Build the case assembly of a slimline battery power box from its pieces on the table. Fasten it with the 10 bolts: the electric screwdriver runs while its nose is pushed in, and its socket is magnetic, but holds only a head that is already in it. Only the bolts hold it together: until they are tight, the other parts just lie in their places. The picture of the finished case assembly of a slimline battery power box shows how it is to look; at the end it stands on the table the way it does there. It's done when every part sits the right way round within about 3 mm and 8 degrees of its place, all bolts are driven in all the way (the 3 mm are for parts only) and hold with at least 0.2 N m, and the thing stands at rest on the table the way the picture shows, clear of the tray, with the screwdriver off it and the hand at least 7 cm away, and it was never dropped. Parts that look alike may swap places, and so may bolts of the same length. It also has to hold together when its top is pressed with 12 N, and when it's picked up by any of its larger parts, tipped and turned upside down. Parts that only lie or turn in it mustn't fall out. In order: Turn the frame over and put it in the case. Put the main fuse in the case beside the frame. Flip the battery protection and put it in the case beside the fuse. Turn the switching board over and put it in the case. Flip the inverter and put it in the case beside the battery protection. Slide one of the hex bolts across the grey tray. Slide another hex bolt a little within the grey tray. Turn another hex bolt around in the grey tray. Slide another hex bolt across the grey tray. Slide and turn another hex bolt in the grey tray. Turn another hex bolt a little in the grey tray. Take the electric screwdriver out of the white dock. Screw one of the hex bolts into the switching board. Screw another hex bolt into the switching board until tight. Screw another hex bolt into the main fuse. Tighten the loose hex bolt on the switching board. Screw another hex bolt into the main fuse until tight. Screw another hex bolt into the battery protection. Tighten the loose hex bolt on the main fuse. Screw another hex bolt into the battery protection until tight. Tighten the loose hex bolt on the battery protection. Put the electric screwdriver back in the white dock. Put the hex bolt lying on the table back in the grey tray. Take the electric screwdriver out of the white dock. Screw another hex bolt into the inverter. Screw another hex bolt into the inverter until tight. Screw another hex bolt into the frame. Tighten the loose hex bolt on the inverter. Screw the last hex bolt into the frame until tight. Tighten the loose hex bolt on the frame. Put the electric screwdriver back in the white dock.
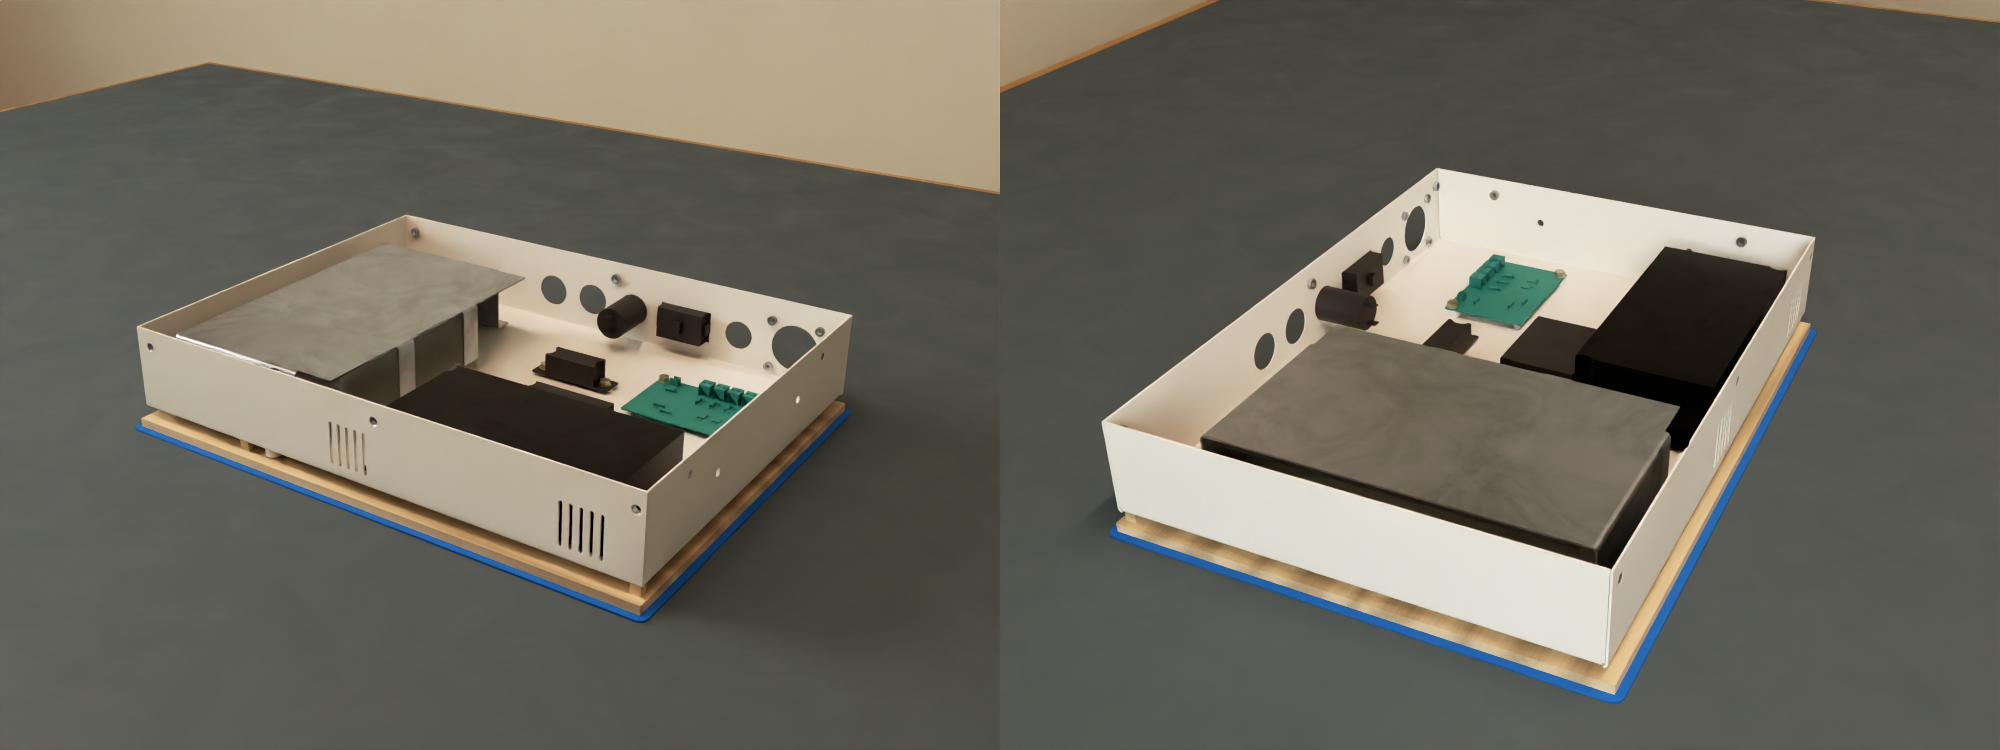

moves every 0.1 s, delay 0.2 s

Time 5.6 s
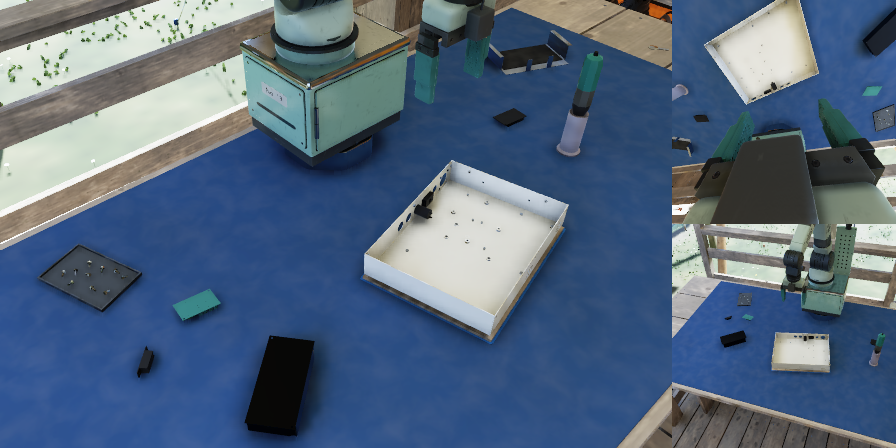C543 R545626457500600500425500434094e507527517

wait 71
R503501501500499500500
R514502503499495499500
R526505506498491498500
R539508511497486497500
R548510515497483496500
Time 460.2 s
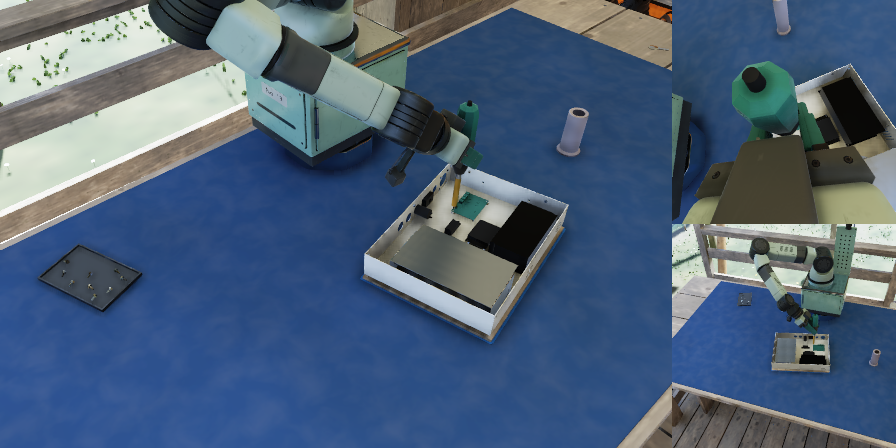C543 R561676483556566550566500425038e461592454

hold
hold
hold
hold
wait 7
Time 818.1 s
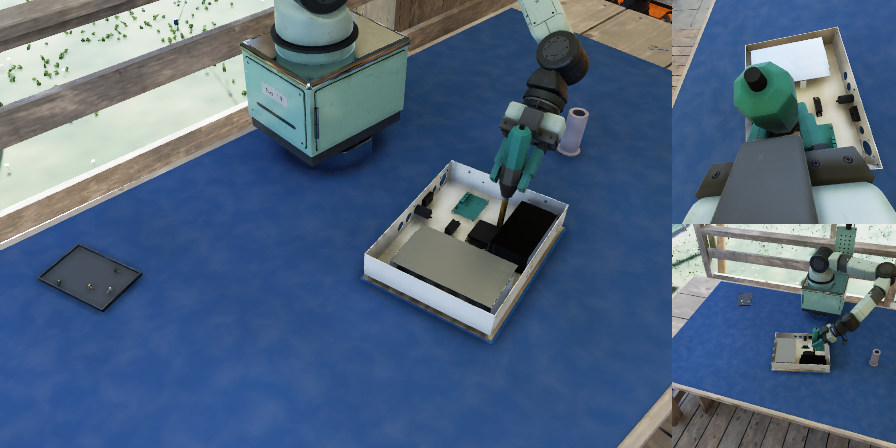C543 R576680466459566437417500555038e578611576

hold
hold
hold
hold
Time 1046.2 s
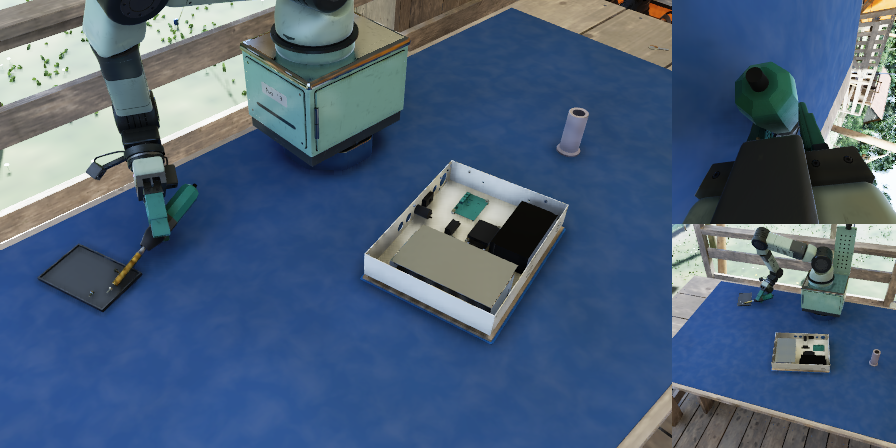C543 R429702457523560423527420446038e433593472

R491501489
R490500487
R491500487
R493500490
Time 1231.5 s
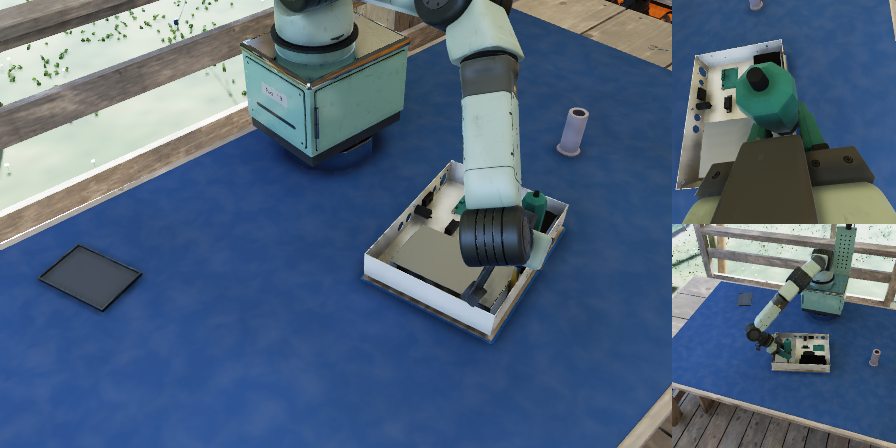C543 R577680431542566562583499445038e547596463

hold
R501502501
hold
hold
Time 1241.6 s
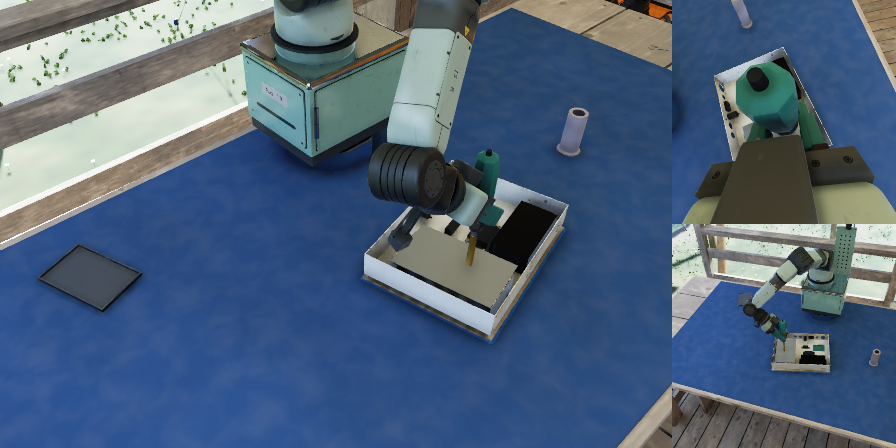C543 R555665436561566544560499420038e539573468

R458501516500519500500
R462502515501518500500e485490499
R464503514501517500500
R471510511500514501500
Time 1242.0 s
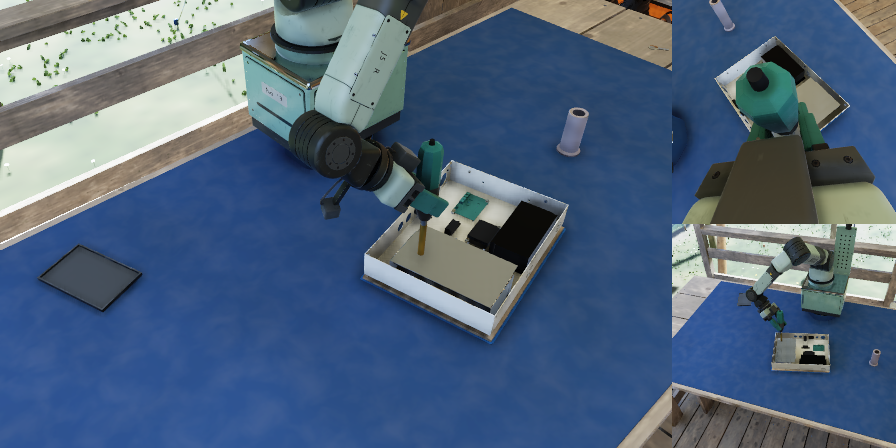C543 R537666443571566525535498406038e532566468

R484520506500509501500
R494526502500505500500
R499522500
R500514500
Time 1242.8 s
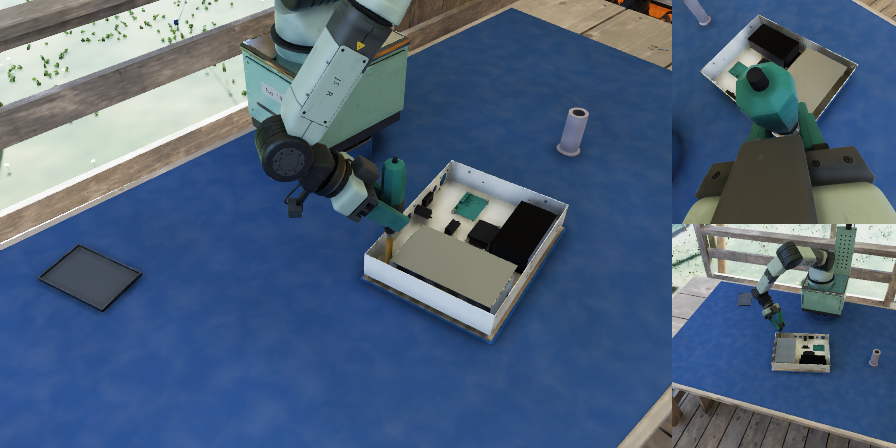C543 R529678446574566514520499402038e528573462

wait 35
R501499499
R502499497
R502500496
R501501498
R500502499
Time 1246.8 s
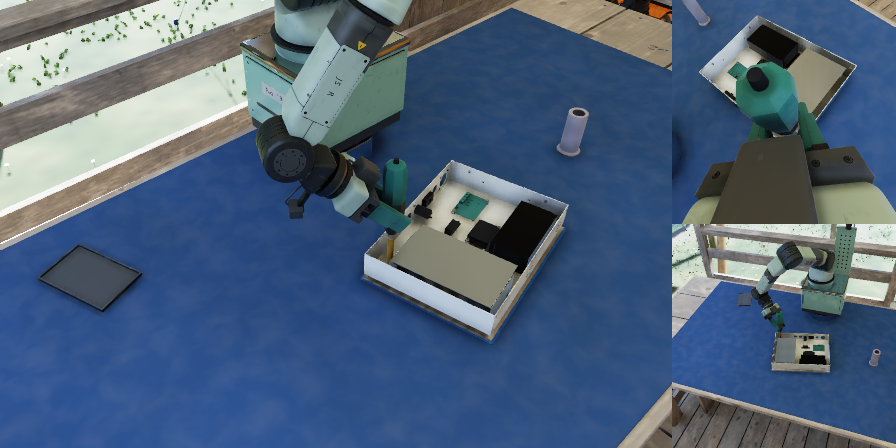C543 R530678445574566514520499402038e528573462

R500502499
R500501499
R500500500
hold
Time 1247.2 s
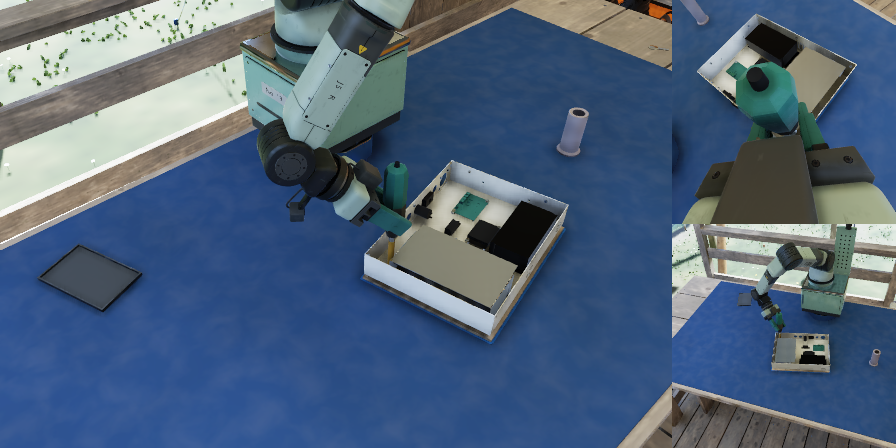C543 R530679444573566514520499402038e528574461

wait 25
R500500499
R500502499
R500503499
R501504499
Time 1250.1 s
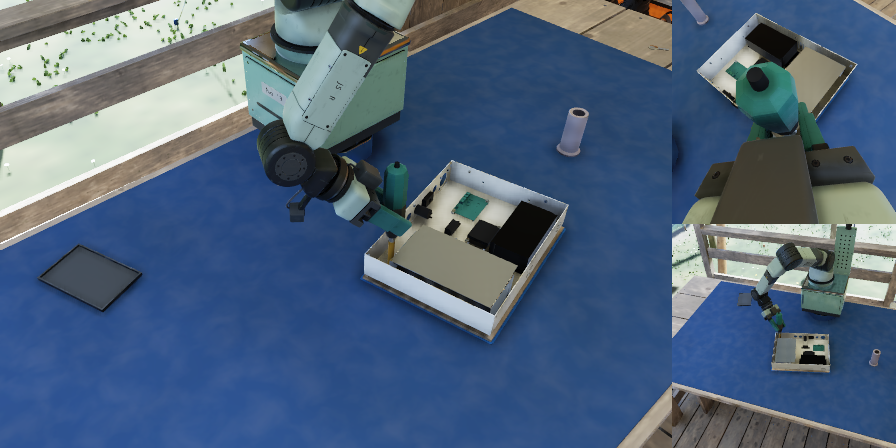C543 R530679444573566515520499402038e528574461

hold
R500503500
hold
R500503499
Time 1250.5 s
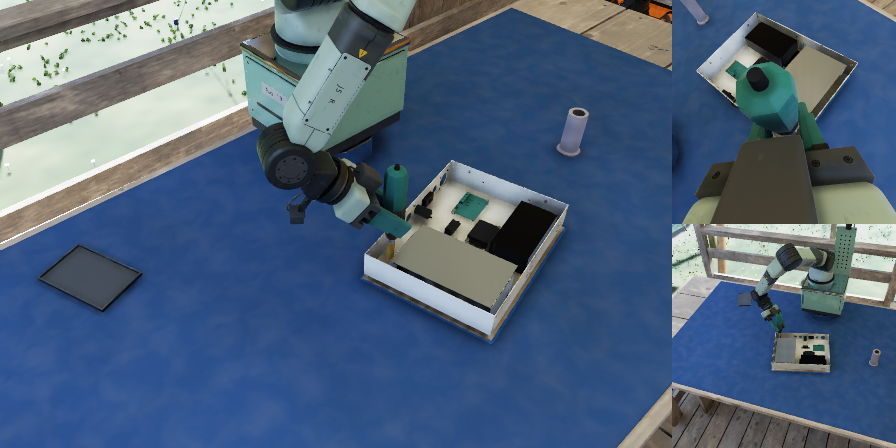C543 R530680444573566515520500402038e528575461

hold
hold
hold
R501502500
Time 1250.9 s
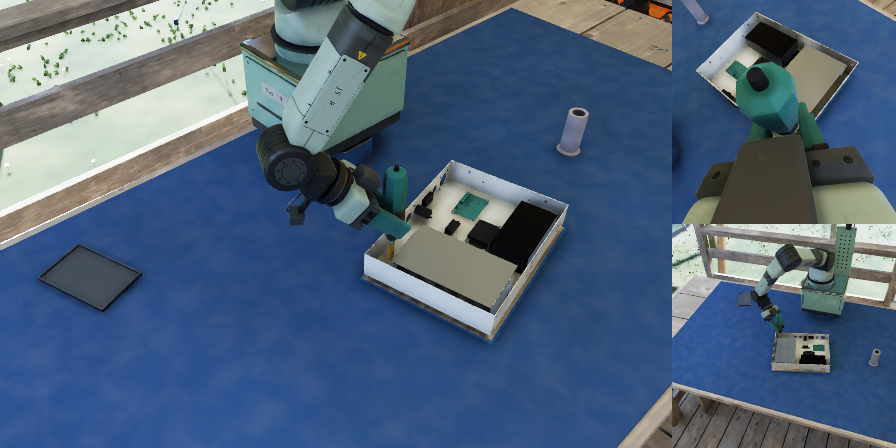C543 R530680444574566515520500402038e528575460

hold
hold
R500502500
hold
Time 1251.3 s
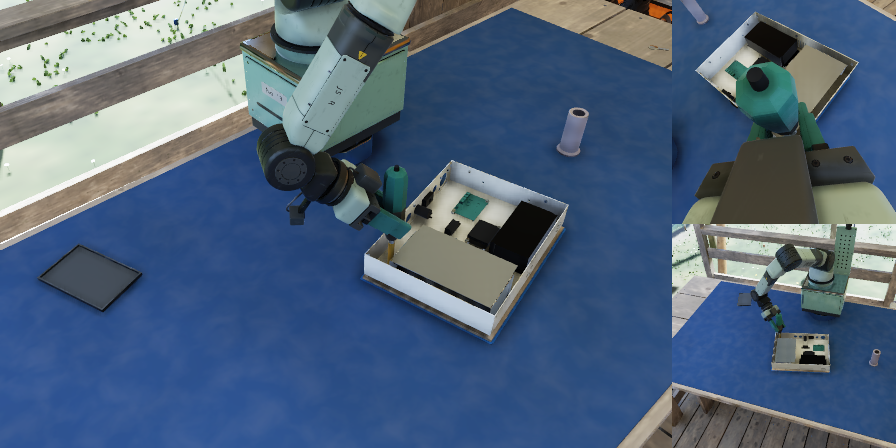C543 R530680444573566515520499402038e528575461

hold
hold
hold
R500503500
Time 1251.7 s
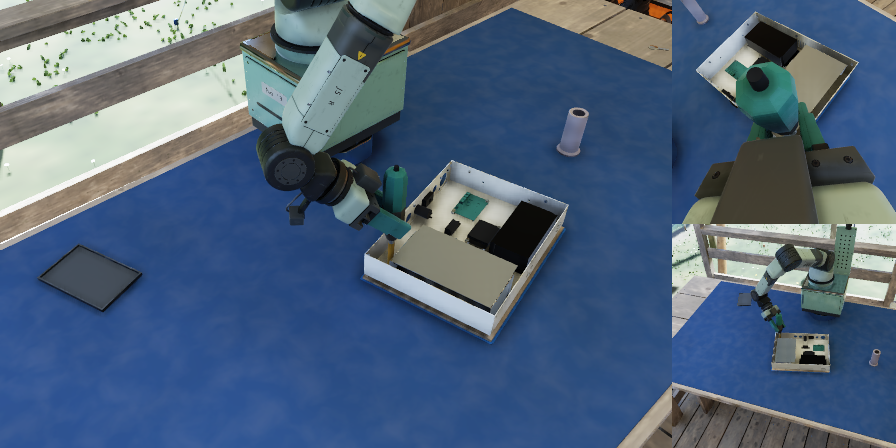C543 R530680444574566515520499402038e528575460

hold
hold
hold
hold
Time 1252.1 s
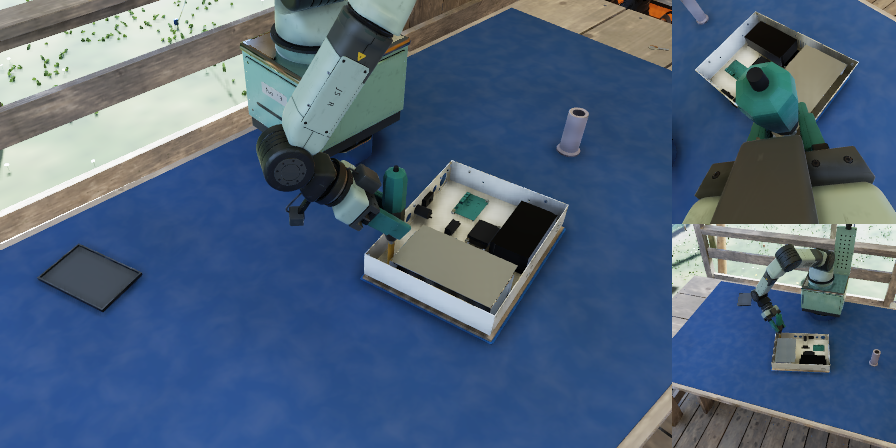C543 R530680444574566515520499402038e527575460

hold
hold
hold
hold
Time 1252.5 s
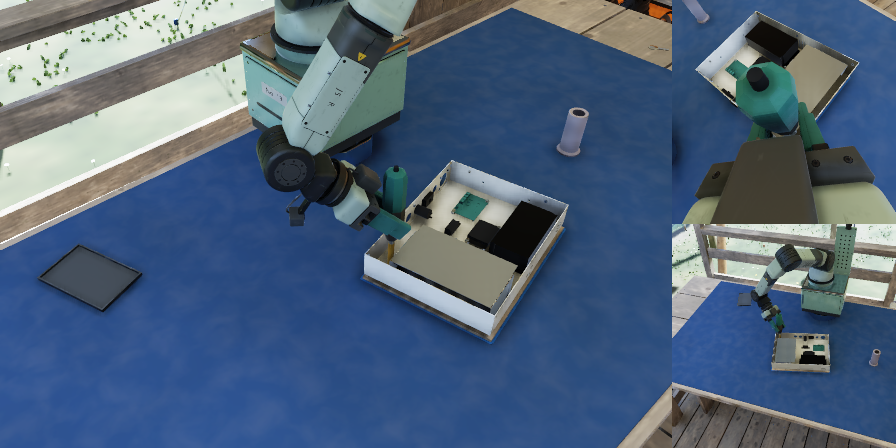C543 R530680444574566515520499402038e528575460

hold
R500501500
R500499500
R500496500
R501493500
R501490500e504494505
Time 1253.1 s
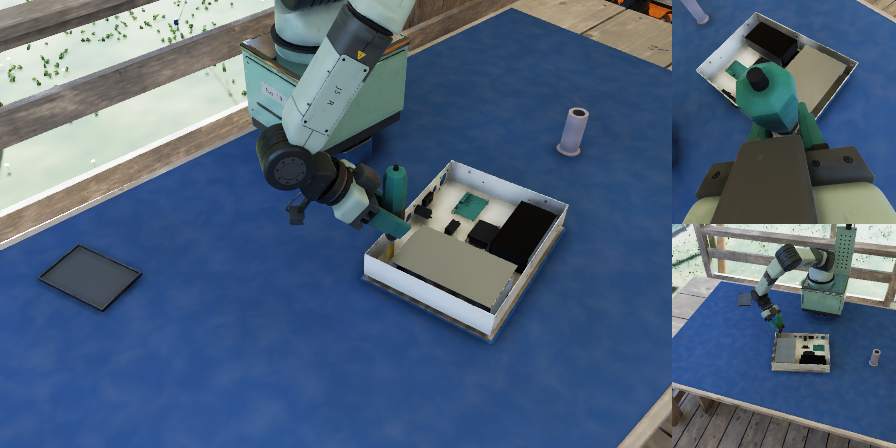C543 R530680444574566515520499402038e527575461

R501489501
R501492501
R500496500
hold
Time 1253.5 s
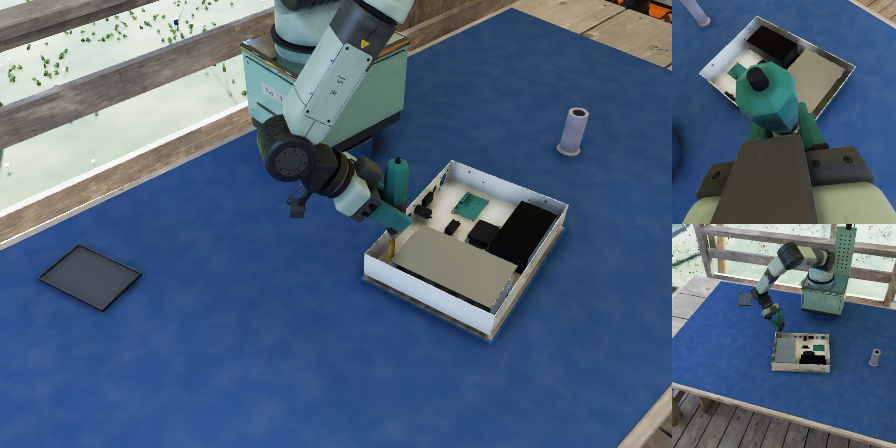C543 R530676445573567514520499402038e529572463

hold
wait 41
R500495500
R499488501
R498483501
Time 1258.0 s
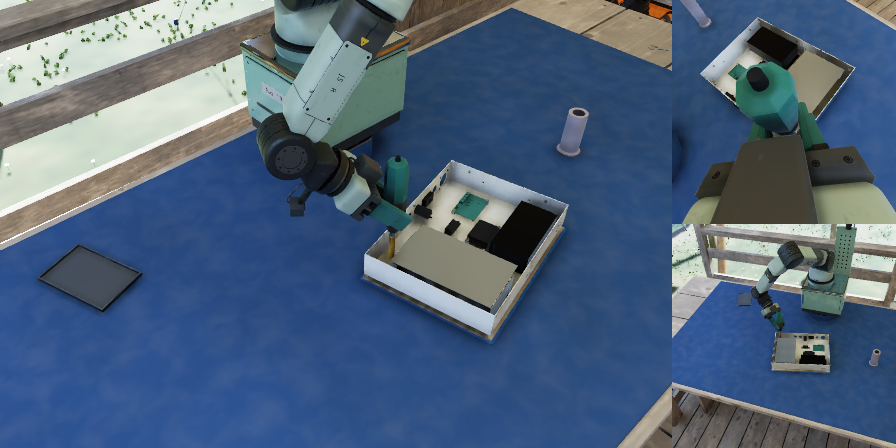C543 R530676445573566514520499402038e529571463

R497481501
R501481501
R508479501
R522482503
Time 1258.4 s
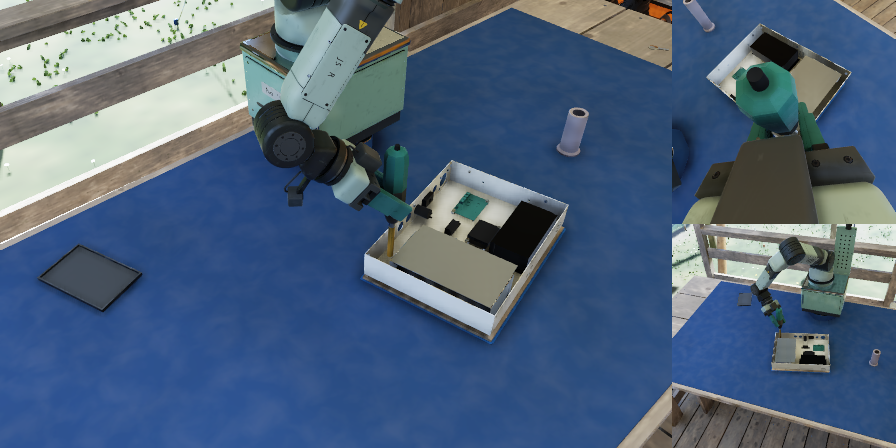C543 R530669445574566514520498402038e528565467

R538488506
R550492510e525488526
R552494513
R551495515
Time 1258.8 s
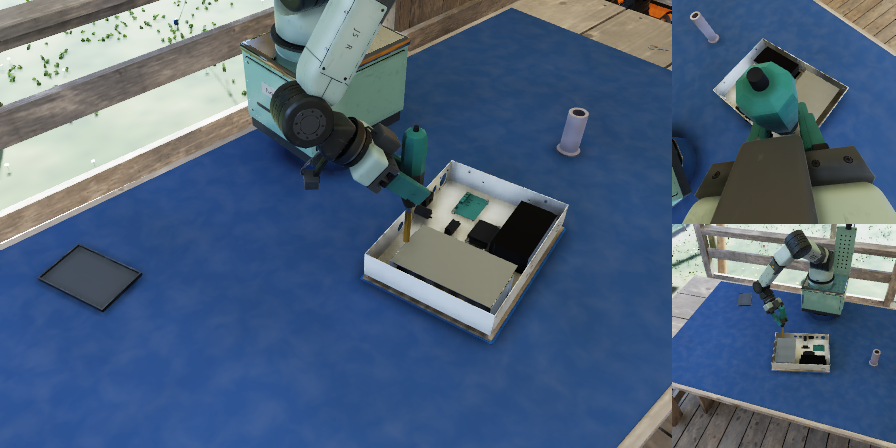C543 R542663447573566514520499402038e535559476

R551495517
R551495521e519490529
R551495525
R549495527
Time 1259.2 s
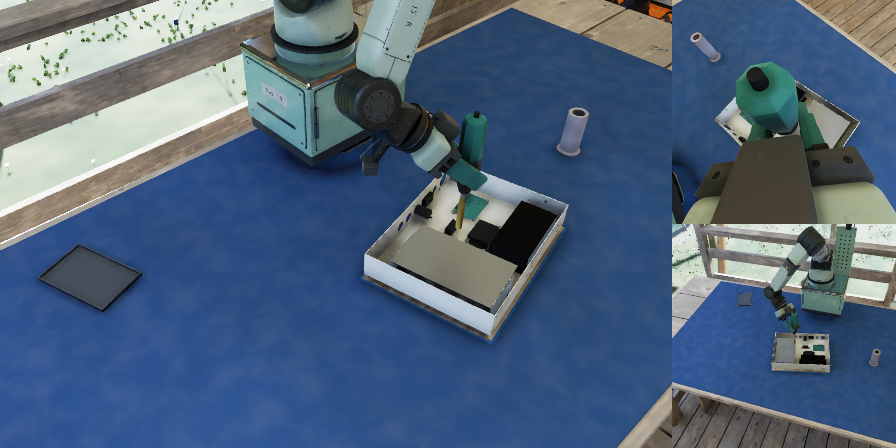C543 R564661454574566514520499402038e543555488

R547495529
R545495531e512492530
R542495532
R542496536
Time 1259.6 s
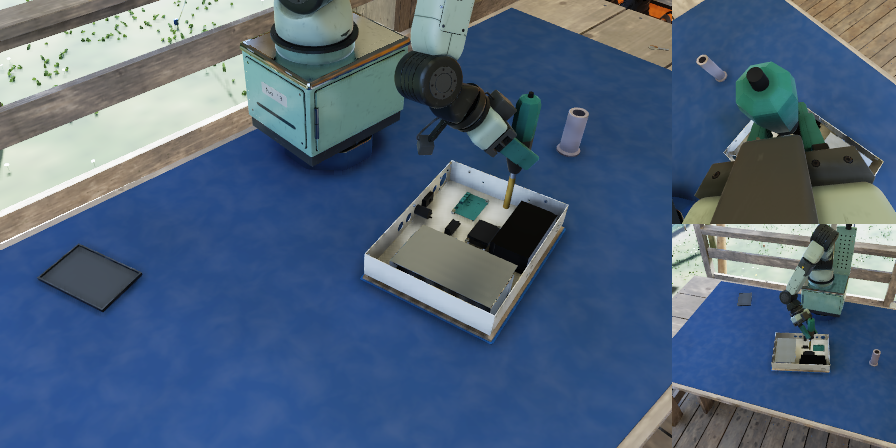C543 R584660466573566514520499402038e549551500

R538496537
R535496540e506494530
R535495543
R533495544
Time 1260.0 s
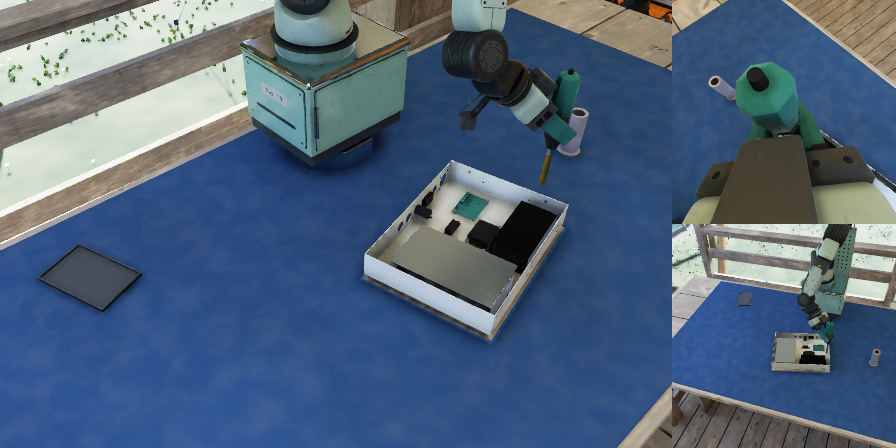C543 R602659481574566514520499402038e552548513

R530495543
R529496547e503497530
R525496548
R523496551
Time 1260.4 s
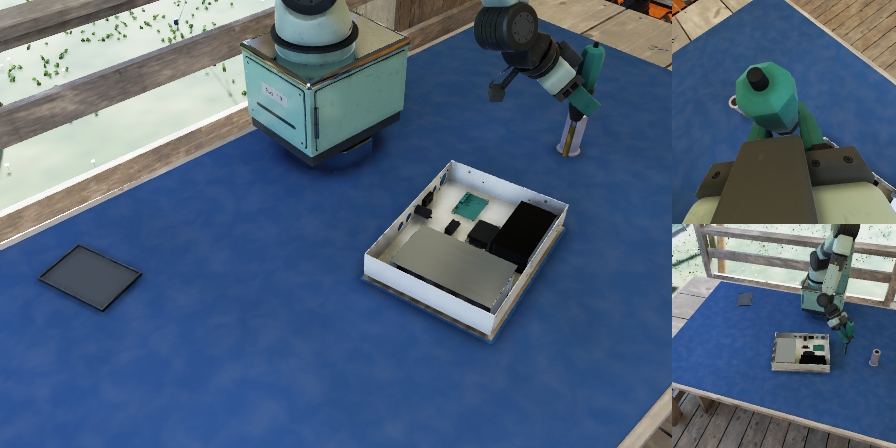C543 R616657500573566514520499402038e553546525

R522495551
R520496549
R516497543e500501527
R512501533
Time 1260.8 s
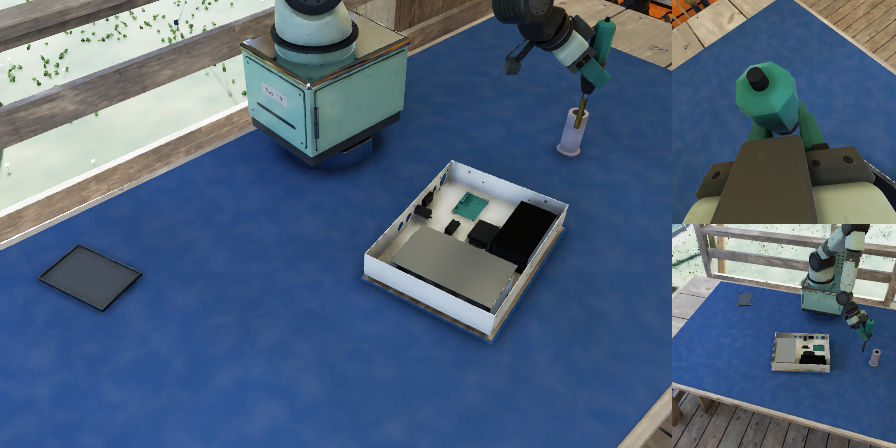C543 R626656521573566514520499402038e553545538

R508505522
R505505512
R502503505
hold
